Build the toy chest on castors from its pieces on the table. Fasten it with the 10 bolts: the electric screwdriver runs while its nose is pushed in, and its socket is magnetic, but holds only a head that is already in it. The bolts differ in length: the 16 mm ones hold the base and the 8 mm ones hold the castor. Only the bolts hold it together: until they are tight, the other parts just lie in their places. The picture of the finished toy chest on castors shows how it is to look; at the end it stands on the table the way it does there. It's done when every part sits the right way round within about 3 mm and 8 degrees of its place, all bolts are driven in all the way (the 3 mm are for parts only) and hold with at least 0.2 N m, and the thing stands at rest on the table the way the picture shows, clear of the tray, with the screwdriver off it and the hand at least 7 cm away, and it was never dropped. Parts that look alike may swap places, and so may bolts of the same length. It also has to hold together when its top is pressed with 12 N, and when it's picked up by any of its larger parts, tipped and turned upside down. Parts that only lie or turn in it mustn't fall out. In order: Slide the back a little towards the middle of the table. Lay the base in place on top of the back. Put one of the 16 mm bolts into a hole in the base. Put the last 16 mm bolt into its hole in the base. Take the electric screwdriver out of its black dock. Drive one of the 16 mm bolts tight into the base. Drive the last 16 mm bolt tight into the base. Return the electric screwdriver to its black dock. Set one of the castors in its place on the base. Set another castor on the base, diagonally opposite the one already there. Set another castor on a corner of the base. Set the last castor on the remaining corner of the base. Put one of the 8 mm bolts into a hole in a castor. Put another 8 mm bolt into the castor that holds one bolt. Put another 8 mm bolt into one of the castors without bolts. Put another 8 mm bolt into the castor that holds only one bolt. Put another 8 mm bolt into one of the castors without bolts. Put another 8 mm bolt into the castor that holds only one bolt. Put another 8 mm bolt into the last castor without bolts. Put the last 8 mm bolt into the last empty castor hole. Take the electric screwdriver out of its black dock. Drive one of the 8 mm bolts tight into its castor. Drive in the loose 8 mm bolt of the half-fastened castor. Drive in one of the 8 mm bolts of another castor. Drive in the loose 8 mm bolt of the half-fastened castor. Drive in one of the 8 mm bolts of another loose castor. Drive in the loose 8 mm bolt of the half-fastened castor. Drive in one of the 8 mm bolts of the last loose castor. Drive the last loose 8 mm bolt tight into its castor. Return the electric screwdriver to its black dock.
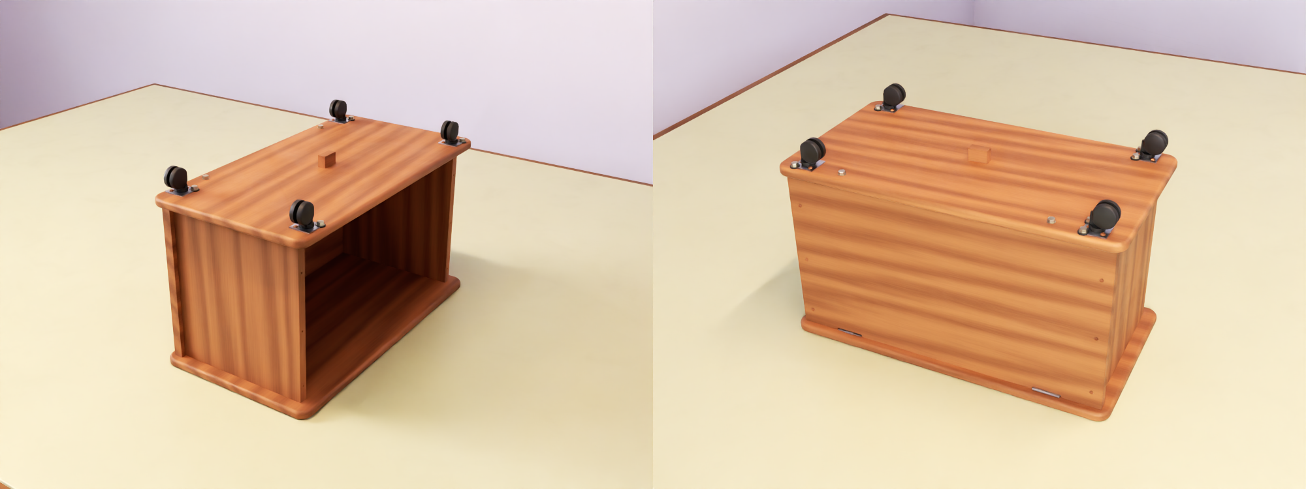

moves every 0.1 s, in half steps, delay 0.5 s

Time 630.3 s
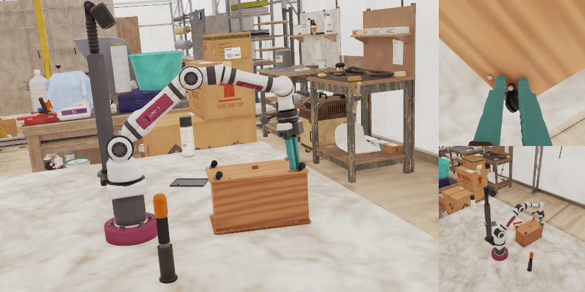C513 R551609619509599489564503577015

hold
hold
hold
hold
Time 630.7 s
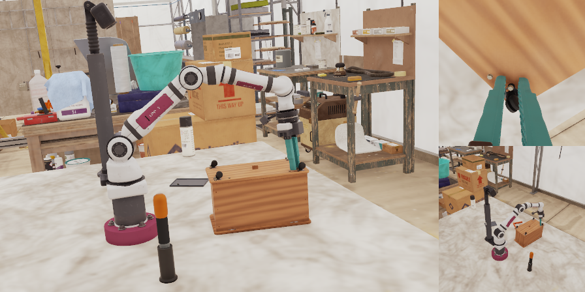C513 R551609619509599489564503577015

hold
hold
hold
hold
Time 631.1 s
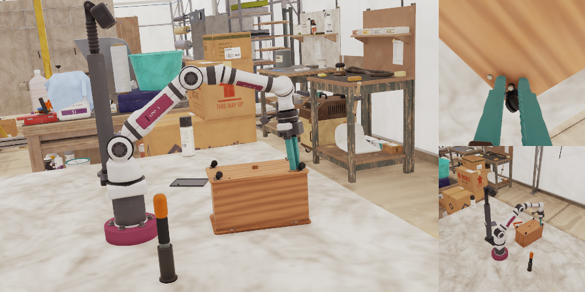C513 R551609619509599489564503577015

hold
hold
hold
hold
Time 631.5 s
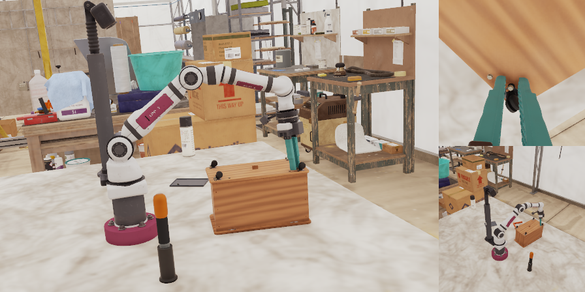C513 R551609619509599489564503577015

hold
hold
hold
hold
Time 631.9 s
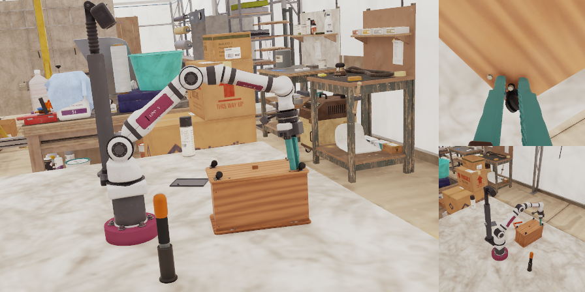C513 R551609619509599489564503577015

hold
hold
hold
hold
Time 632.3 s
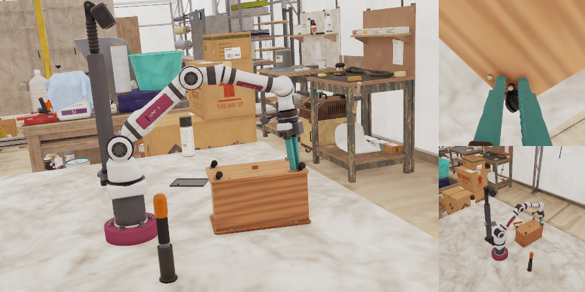C513 R551609619509599489564503577015

hold
hold
hold
hold
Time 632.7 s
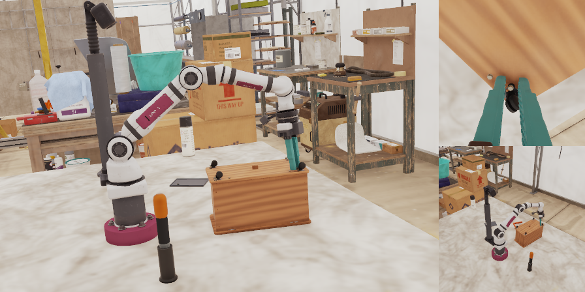C513 R551609619509599489564503577015

hold
hold
hold
hold
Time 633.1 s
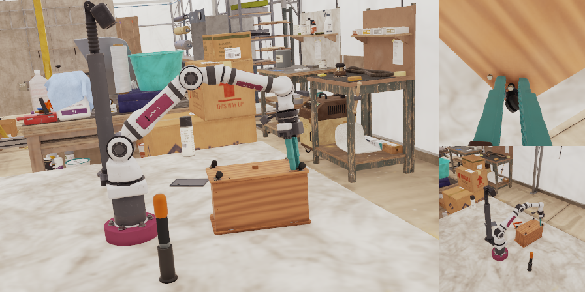C513 R551609619509599489564503577015

hold
hold
hold
R500500500
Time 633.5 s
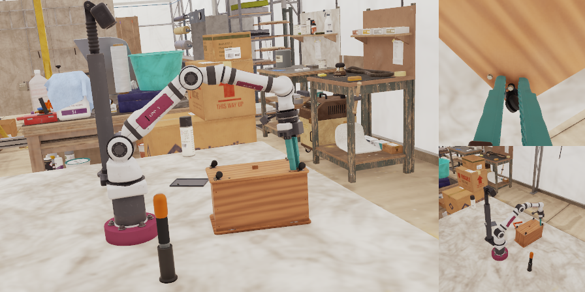C513 R551609619509599489564503577015

R500498500
R500492500
R500484500
R498476501
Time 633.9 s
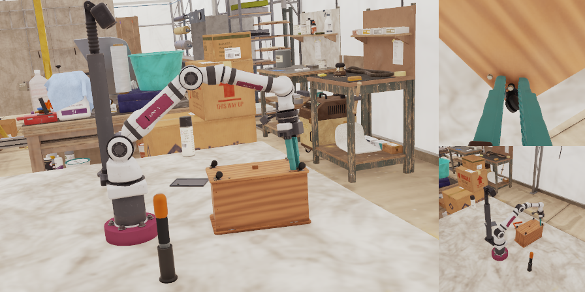C513 R551609619509599489564503577015

R494470506
R489466512500500500504
R481468522
R469474536
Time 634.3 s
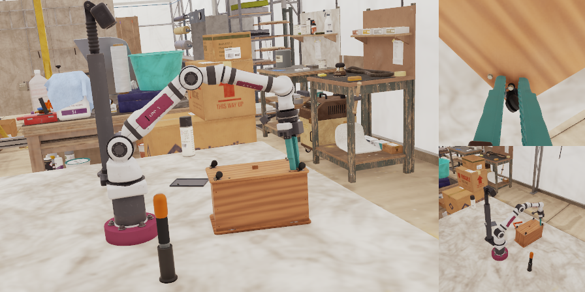C513 R551608619509599489564503577015

R454480550
R441488564
R432498575501496502500
R428504582499488503500
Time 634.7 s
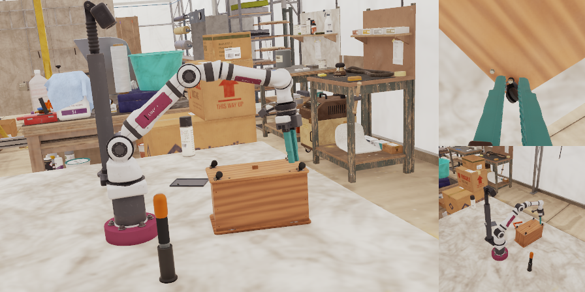C513 R550602620509599489564502577015

R426510584499478503500
R427512585501468504504
R427514585502456506500
R427516588500446507500
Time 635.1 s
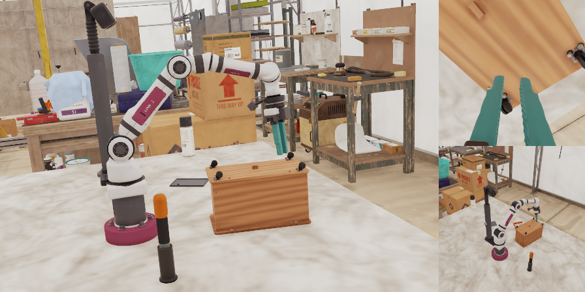C513 R543598628510599489564502577019

R428518590500440507500
R428518590502438506500
R426520591502438506500
R424522592500438507500
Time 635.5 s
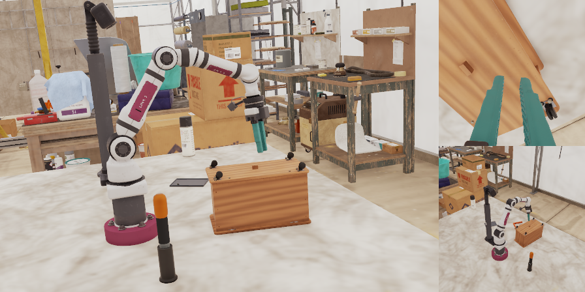C513 R527600647511599490552503585021

R423524590499438506503
R426526586501440504500
R426530584502442506500
R429532584502442506496
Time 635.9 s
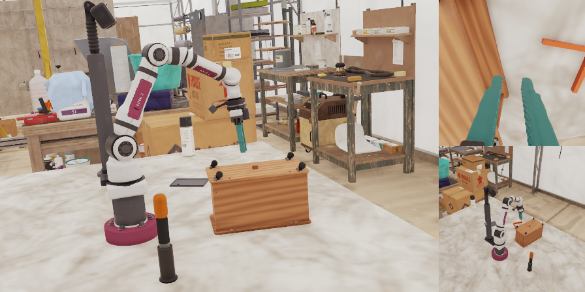C513 R512603665511599493514505599023

R429534584501442504500
R430534583501442504500
R430540583501442504500
R429546581501442504500
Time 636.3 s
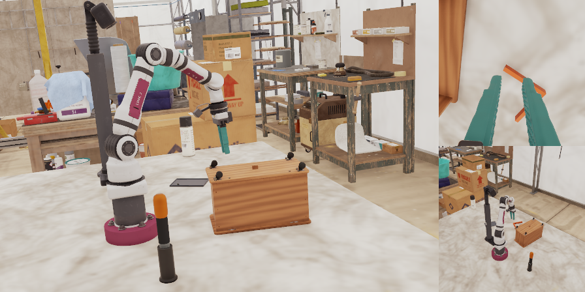C513 R497608684510599496471507595026

R429546581501442504500
R431548580501442504500
R432550582501442504500
R434554581501442504500
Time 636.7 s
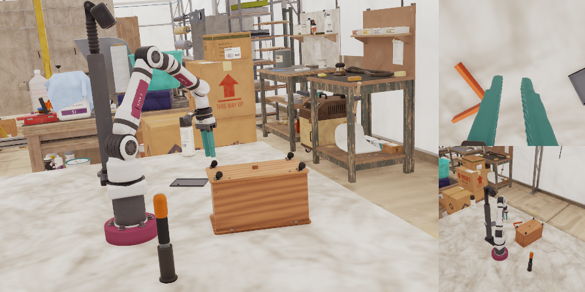C513 R482614701508600499435506576022

R435558580501442504500
R438562576501442504500
R442562568502446503500
R450558558502454503500
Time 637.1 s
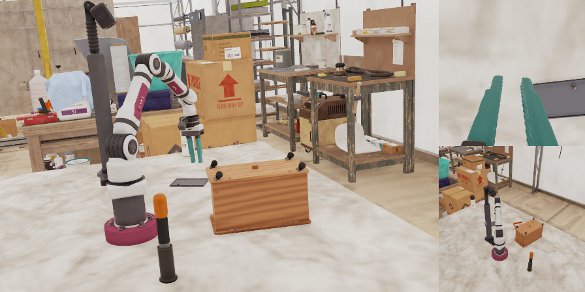C513 R467624717506600500410506544022

R462550545502464503500
R474540532502474503500
R485528520504484502500
R493518512503492501500
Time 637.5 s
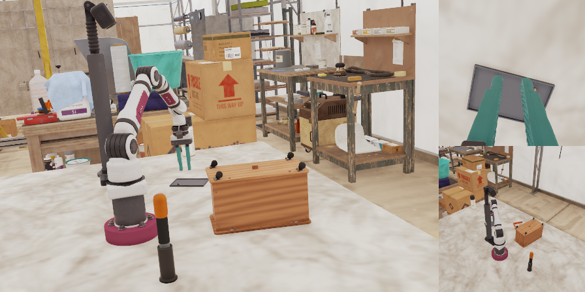C513 R454635733503600500400503505022

hold
hold
hold
hold
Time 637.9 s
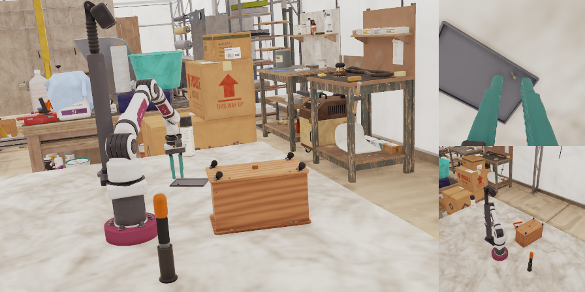C513 R445646742501600500402501478022

hold
hold
hold
hold
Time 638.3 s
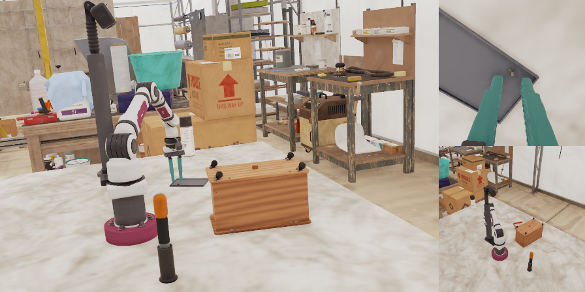C513 R444648743501600501403501475022

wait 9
R500500500500500500503
R500502500
R502502499500500500494
R501504497500502500500
R499508498500504500493
R500512500500504500500
R501512502
R500512500500502500500
R500510500
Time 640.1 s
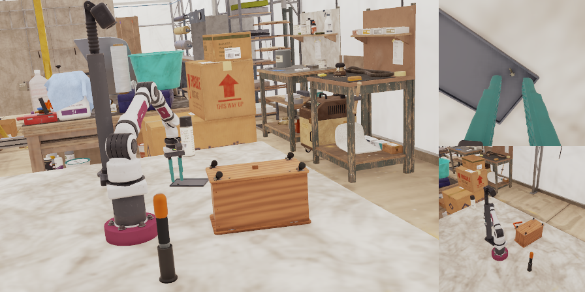C513 R445648743501600501403501475019

R502508499
R502506499500500500503
R500504500
hold
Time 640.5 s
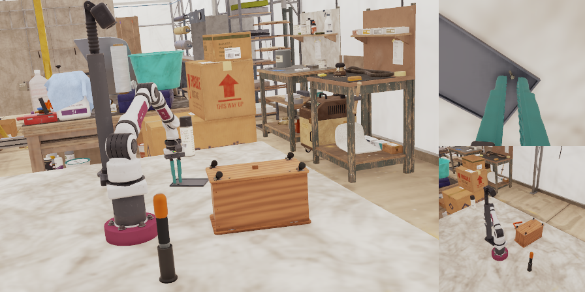C513 R445650743501600501403501477012

R500502500500500500496
R500502500500500500485
hold
hold
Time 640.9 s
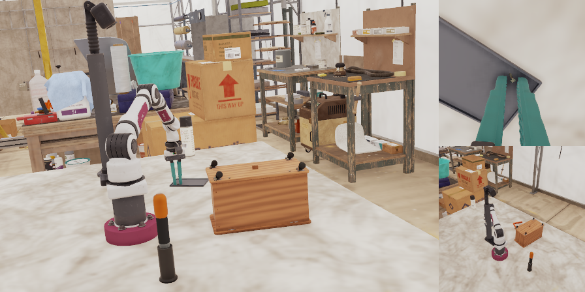C513 R445652743501600501403501477012

hold
hold
hold
hold
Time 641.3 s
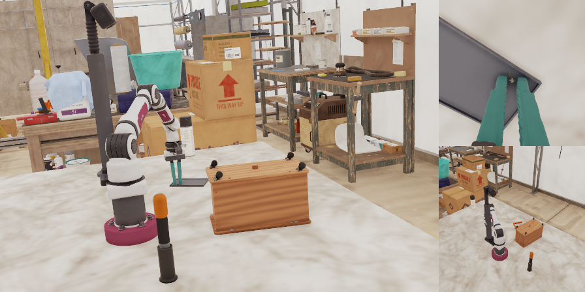C513 R445652743501600501403501477007

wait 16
R500498500
R500494500
R504486495
R509478492
R521470481500498500500
R533466470500494500500
R549468458500492500500
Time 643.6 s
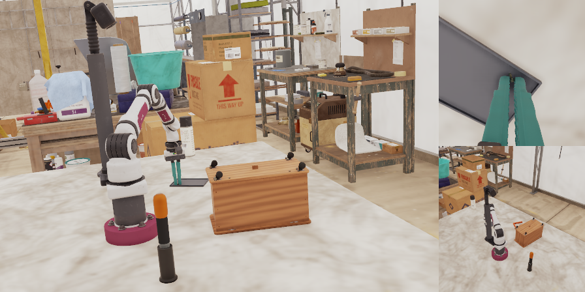C513 R445652743501600501403501477005

R562472449497490499500
R572478439497488499500
R578484433497486499500
R581490431499486498500
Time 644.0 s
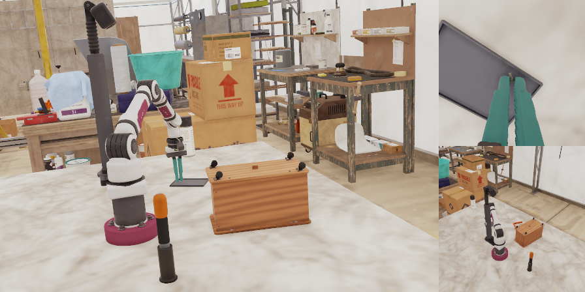C513 R448647740501600502403501476005

R584496431499488498500
R588504431499488498500
R590510430497486499500
R587514432497486499500
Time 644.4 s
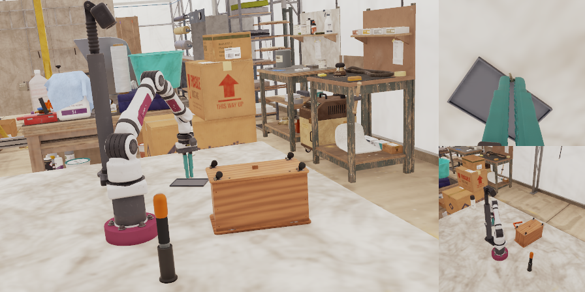C513 R461642730500600502405501469005

R580520436499488498500
R569528444499490498500
R555534453499492498500
R537534465499494498500
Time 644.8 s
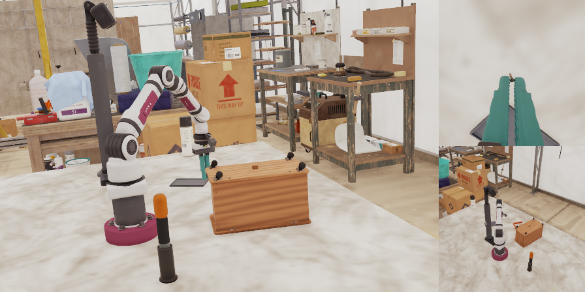C513 R478641715500600502408501460005

R523532477499496498500
R512526489
R505520497
R500510500
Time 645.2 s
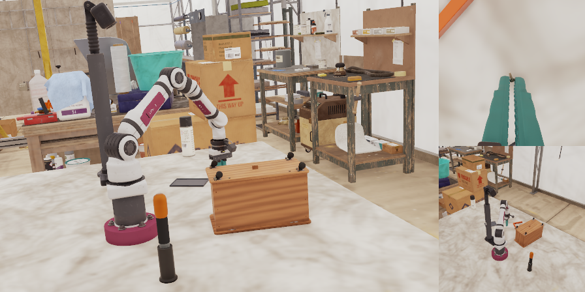C513 R493646703499600501412500453005

R500506500502498499514
R500502500502498499508
R500500500500500500500
hold
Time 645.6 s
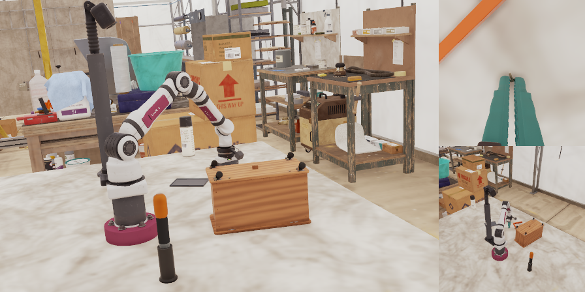C513 R498652699500600501413500451005

hold
hold
hold
hold
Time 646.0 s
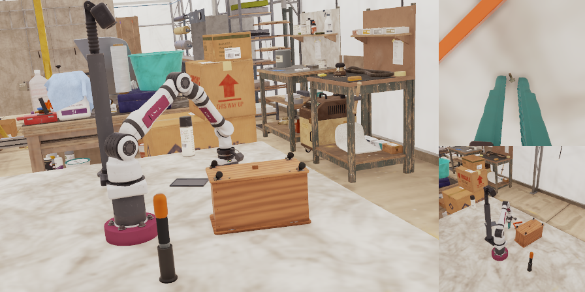C513 R498653699500600502413501450019

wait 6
R500500500500500500504
R500498500
R502494499499500498500
R502488499496498493500
R500484500492494488500
R499478498486490483500
R499474498482486476503
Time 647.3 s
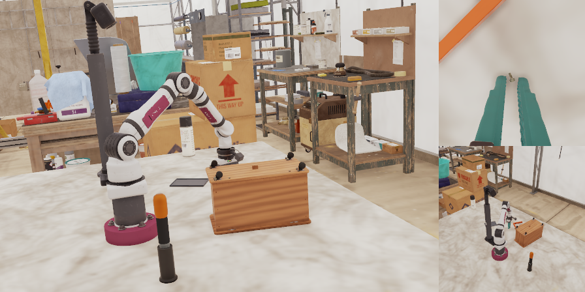C513 R498653699500600501413501451017

R502474496474484469500
R502476496470480462500
R502480496465480459500
R503484498463480460500
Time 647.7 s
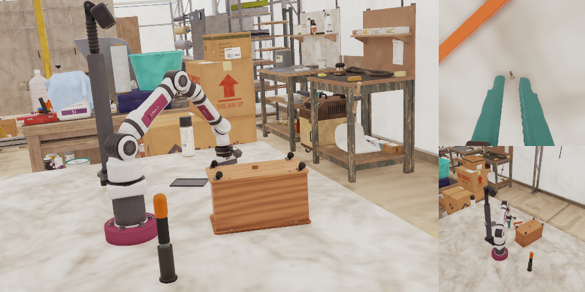C513 R498651699504600499414503449017

R504490499460480459500
R503494501460480459504
R502502499460482459500
R502510499460484462500
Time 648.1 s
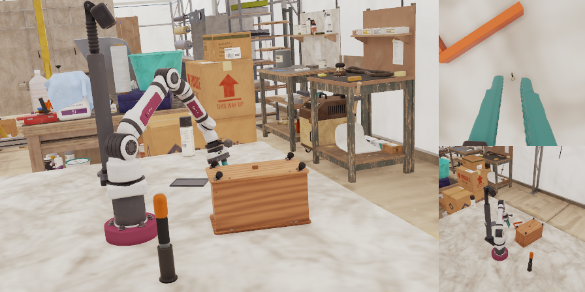C513 R498645698526595484422511438020

R500516500462486465497
R498520501465488470500
R497522499472490476500
R497520499481492482500
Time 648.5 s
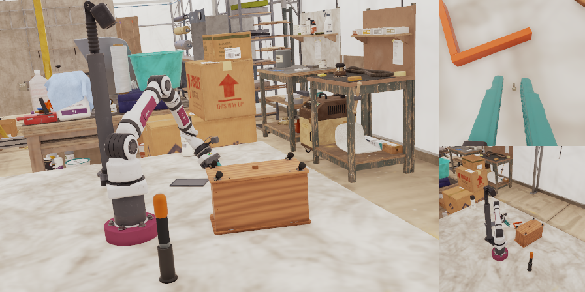C513 R499643697558574465438513423024

R500514500489496491500
R500510500495498496500
hold
R500502500
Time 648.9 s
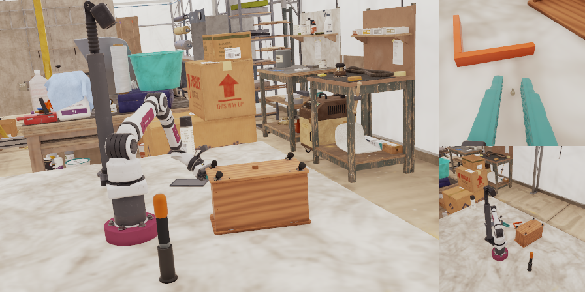C513 R500645697575550456446506416021

R500500500500500500500
hold
R500500500
hold
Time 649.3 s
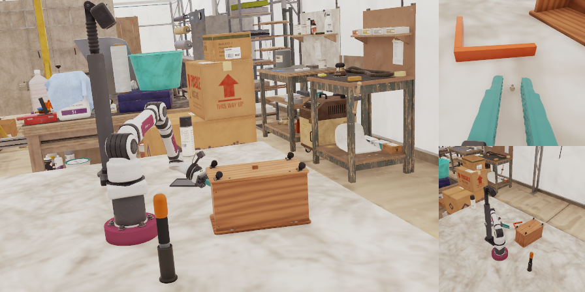C513 R500648697580538454450502413021

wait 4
R500500500500500500497
R500502500500502500507
R501502497500502500490
R502504496500502500495
R502504496500502500493
R503506498
R505506497500502500500
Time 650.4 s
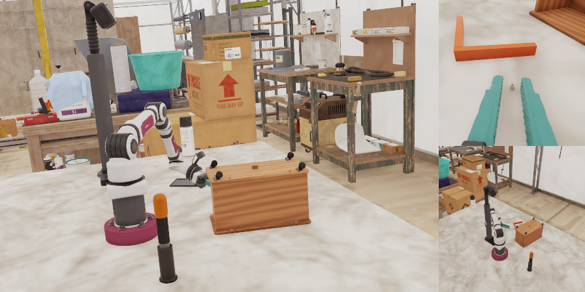C513 R500648697580538454450502414019

R505506497
R502504496
hold
hold
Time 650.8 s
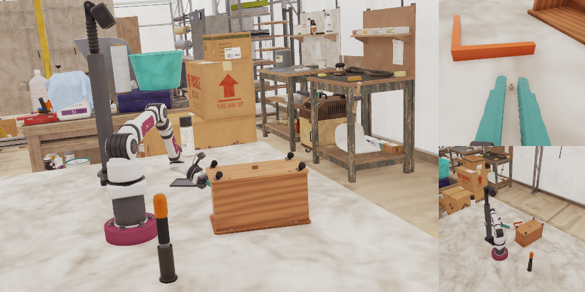C513 R500649697580538453448502414013

R500500500
hold
hold
hold
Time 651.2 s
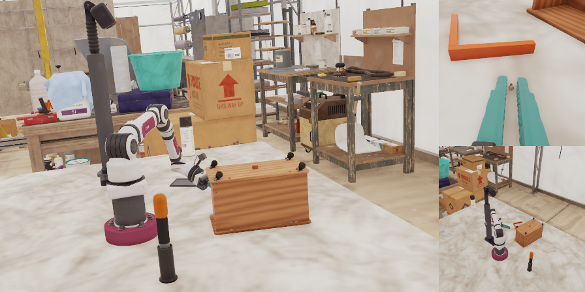C513 R501650696579538452448502415011

hold
R500500500500500500503
hold
R500500500500500500488
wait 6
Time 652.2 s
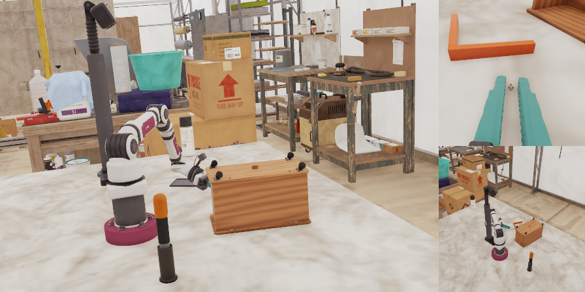C513 R501650696579538453448502415014

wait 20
R500496500
R502488499
R502478496503502501500
R503466491504504502500
R508450483507506503500
R514436474509510503500
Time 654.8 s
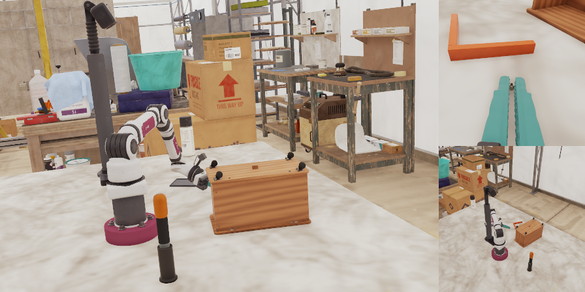C513 R501650696579538453448502415006

R519424463515514504500
R523416456519518507500
R527414451522520507500
R531416445524524508500
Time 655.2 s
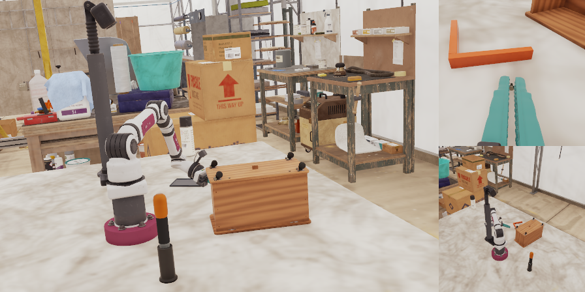C513 R501646695578540453447503415006

R535420440526526509500
R538424438527526508500
R541426436529528507500
R542430433529530507500
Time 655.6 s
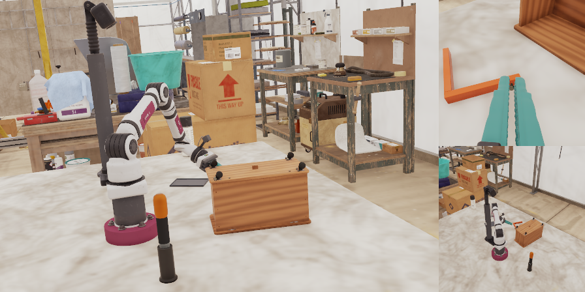C513 R505631688573548451440510421006

R542436433532532508500
R544442432532534508500
R546450428533538507500
R548458424536540507500
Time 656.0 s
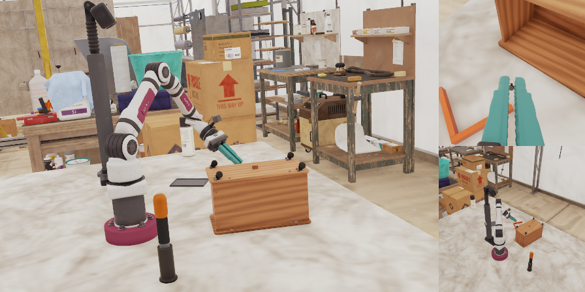C513 R511615676561562451427519435006

R548466422536542507500
R552476419538542506500
R555484420538544506500
R556490419538546506500
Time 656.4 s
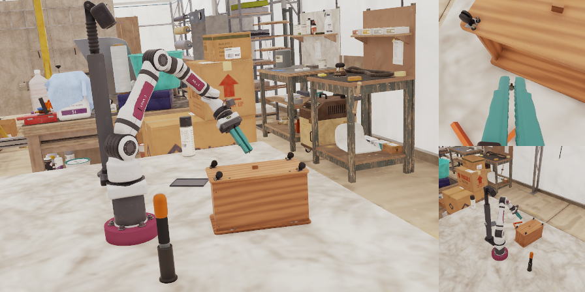C513 R520602663546577455413527458006

R554498415538548506500
R554504415539548505500
R556510419538546503500
R555516427534542504500
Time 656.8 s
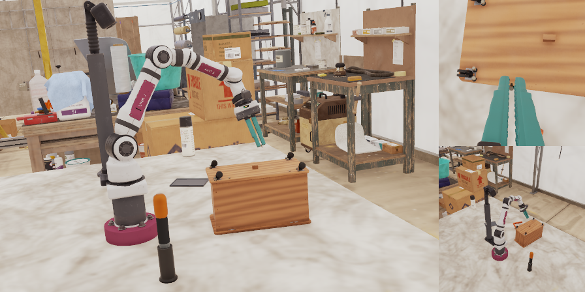C513 R529595647529590466404528493006

R548522439528536503500
R537526451523530502500
R525528466516520502500
R514526478510512501500
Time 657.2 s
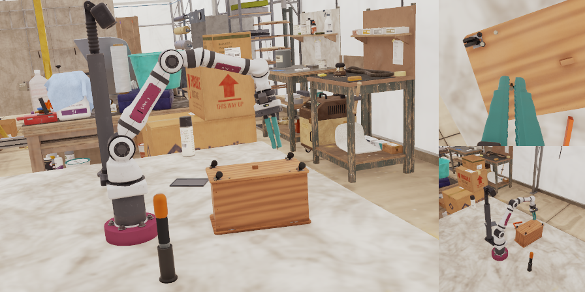C513 R540594630515598486407519533006

R506520491
R501512497500502500500
R500506500
hold
